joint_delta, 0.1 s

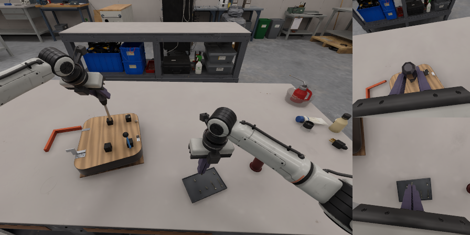R joints 50 22 -58 95 53 -98 49, 469 -81 68, 6 9 -99, 14 -99 -8, 2. L joints 81 45 -76 72 64 -62 29, 713 335 228, 61 0 -80, 0 -100 0, 31. Torso joints 378. Base. Camera 154 2 596, 76 2 -65, 3 -100 0

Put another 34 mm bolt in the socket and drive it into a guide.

R471515529532486531562498 L496498499498499503501490 B500500500
